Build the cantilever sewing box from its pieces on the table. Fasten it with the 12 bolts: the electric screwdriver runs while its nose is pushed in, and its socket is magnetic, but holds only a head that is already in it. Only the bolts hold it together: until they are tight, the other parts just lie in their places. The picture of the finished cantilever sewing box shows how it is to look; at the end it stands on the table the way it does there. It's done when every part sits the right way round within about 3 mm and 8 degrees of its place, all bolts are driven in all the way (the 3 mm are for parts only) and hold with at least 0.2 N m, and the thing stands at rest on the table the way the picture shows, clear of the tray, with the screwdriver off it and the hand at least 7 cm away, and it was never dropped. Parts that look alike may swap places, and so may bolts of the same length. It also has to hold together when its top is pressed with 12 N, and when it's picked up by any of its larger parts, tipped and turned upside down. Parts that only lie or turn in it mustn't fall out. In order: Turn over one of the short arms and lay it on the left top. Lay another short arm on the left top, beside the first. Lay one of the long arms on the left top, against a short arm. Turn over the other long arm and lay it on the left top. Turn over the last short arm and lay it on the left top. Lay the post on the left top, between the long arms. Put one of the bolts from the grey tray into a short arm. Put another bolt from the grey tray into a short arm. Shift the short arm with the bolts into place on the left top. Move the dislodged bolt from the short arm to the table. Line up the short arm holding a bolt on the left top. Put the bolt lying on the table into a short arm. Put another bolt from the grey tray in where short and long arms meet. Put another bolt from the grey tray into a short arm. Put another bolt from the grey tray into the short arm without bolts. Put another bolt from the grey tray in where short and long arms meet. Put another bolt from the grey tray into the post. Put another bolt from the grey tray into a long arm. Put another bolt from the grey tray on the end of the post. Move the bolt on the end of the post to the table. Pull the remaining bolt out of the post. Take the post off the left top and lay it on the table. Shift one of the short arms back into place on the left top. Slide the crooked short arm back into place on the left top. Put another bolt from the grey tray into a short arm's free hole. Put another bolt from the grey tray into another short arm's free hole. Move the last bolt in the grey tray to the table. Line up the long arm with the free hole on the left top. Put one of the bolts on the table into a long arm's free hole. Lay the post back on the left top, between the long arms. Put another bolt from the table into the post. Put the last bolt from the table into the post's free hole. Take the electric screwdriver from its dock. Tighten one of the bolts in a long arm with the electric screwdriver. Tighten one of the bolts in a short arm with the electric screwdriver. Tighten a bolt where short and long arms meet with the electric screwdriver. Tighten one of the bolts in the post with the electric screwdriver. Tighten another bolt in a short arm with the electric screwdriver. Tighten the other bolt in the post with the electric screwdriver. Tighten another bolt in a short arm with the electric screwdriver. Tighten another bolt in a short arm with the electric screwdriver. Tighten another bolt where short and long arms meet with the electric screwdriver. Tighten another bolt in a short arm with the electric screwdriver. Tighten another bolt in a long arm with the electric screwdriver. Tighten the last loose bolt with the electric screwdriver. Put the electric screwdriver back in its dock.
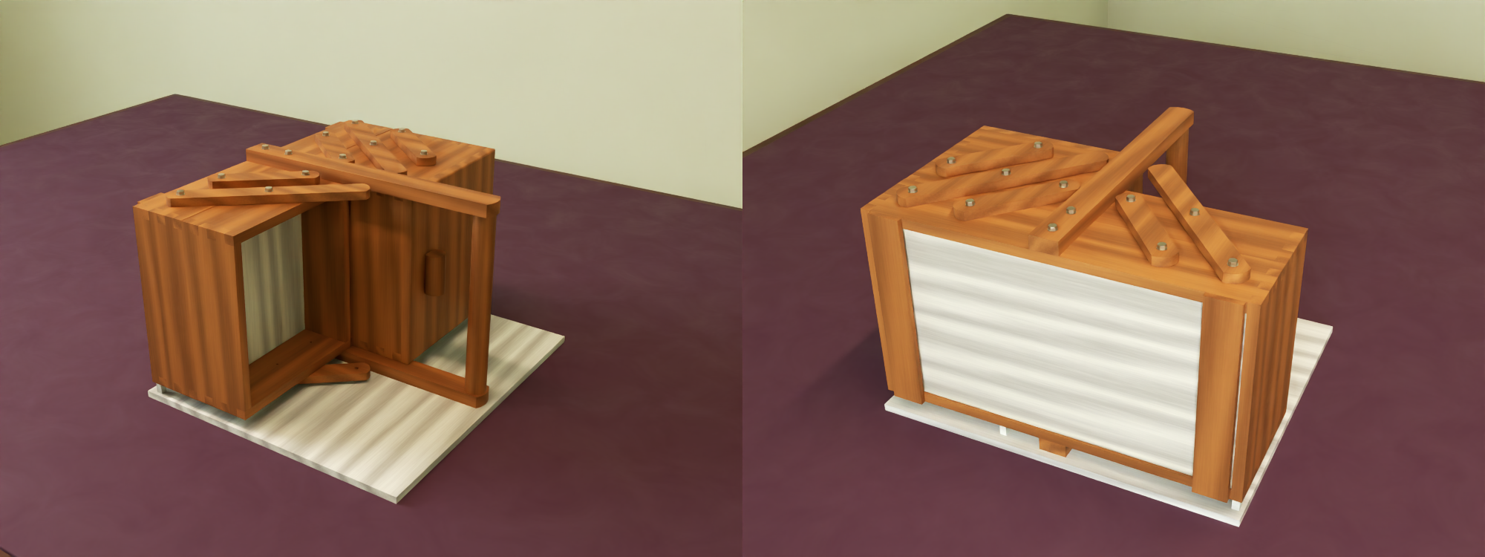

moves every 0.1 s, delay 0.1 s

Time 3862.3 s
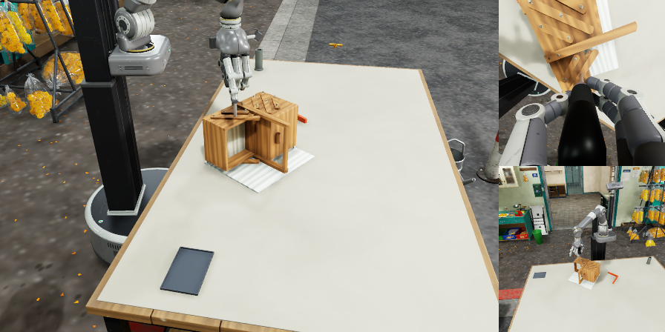C533 R488638575500600500542500409019t500477675i530515677m500519677r470595676e437543656

R501495501
R500491501
R500486502
R500482507
R499487514
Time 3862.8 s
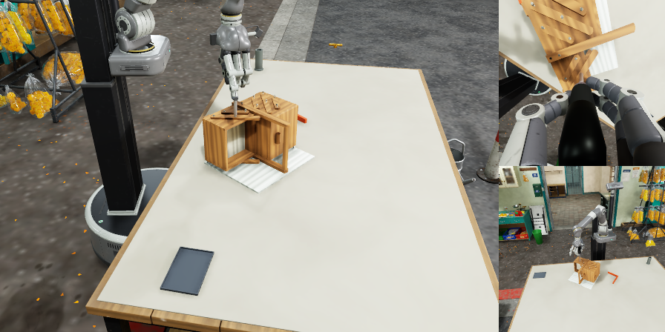C533 R489634575499600500542500409019t500477675i530515678m500519677r470595676e436542656

R499493522
R498495530
R498497534
R499499535
R499500529
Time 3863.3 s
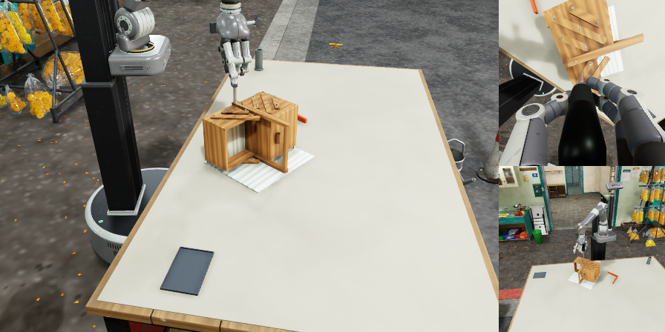C533 R488630588499600500542500409019t500477675i530515678m500519677r470595676e430536665

R498500523
R498500514500501500500
R500500506
Ri500482492
R500499500
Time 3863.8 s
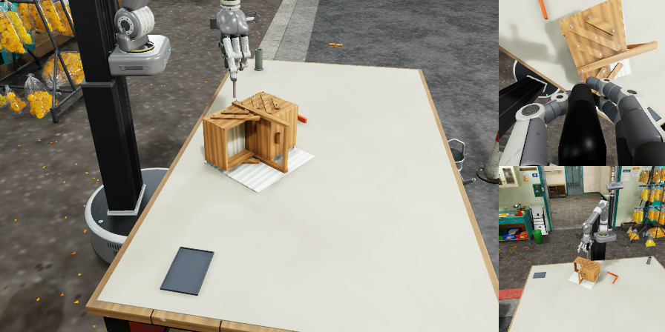C533 R487631599499600499542499409019t500477675i530515678m500519677r470595676e425532671

hold
hold
hold
hold
hold
hold
hold
hold
hold
hold
hold
hold
hold
hold
hold
hold
hold
hold
hold
hold
hold
hold
hold
hold
hold
hold
hold
hold
Rt500522491
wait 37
Rm500484494
hold
hold
hold
hold
hold
hold
hold
hold
hold
hold
Ri500483493
R503501501
R505503501
R504504501
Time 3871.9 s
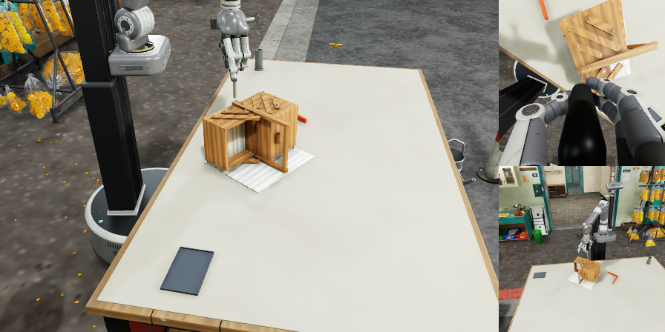C533 R488631599499600499542500409019t500476675i530515678m500519677r470595676e426532671

R501503501
R500502501
R500501501
R500501501
R500501501
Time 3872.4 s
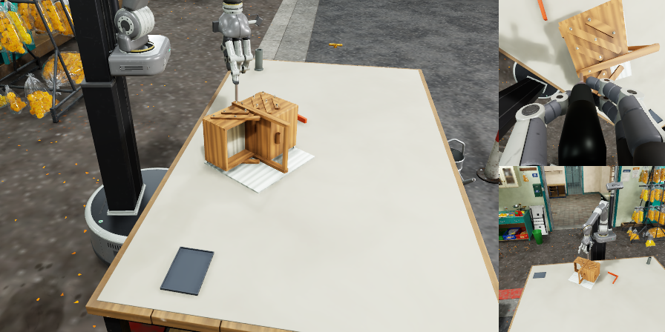C533 R489633599499600499541500409019t500476675i530515678m500519677r470595676e427533670

hold
hold
hold
hold
hold
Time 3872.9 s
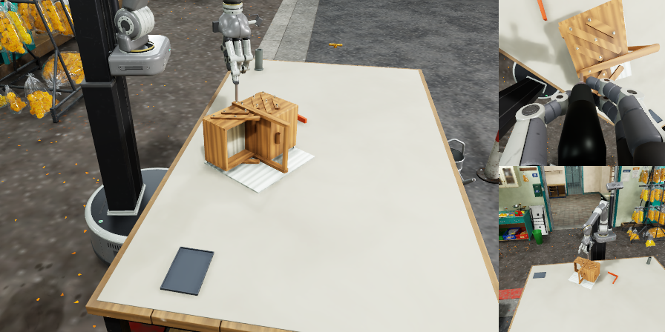C533 R489634600499600499541500409019t500476675i530515678m500519677r470595676e427533670

hold
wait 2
R501502500
R501503501
R500503501
R500503501
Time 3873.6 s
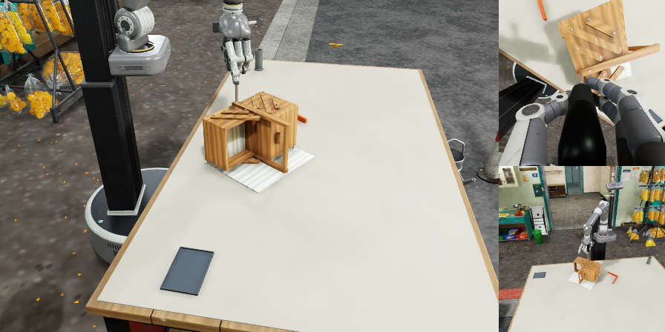C533 R489634600499600499541499409019t500476675i530515678m500519677r470595676e427533670

hold
R501504501
hold
R500503500
hold
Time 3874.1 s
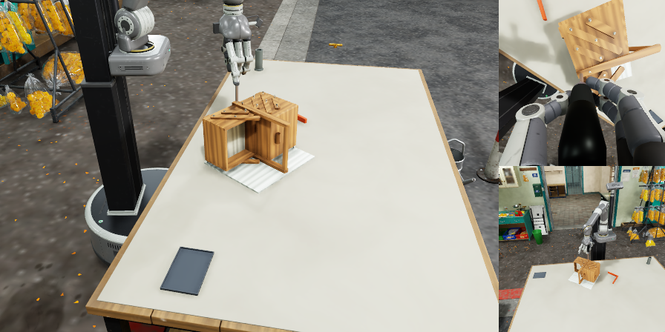C533 R489635600499600499542500409019t500476675i530515678m500519677r470595676e427533670

R500503500
R500504500
hold
R500504500
hold
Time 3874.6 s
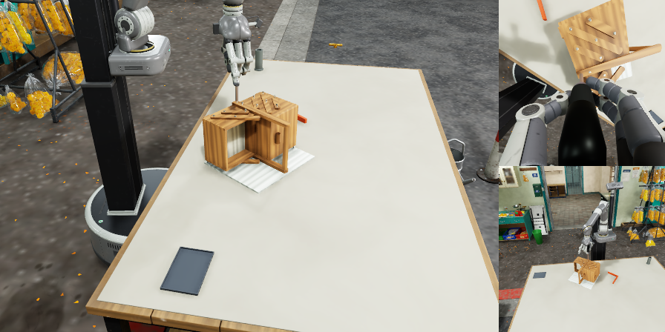C533 R489635600499600499542500409019t500476675i530515678m500519677r470595676e428533670

R500504500
hold
R500504500
hold
hold
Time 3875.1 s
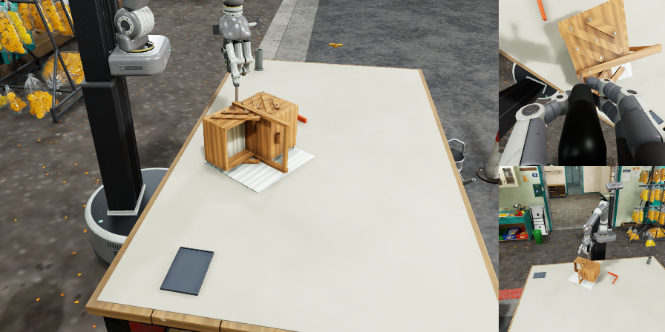C533 R489635600499600499542500409019t500476675i530515678m500519677r470595676e428533670

R500504500
hold
hold
hold
hold
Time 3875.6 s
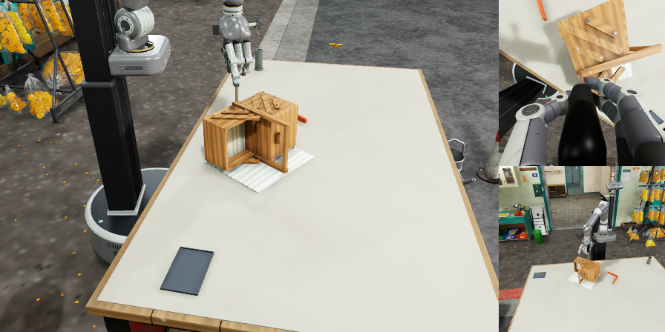C533 R489635600499600499542500409019t500476675i530515678m500519677r470595676e428533670

R500504500
hold
hold
R500504500
hold
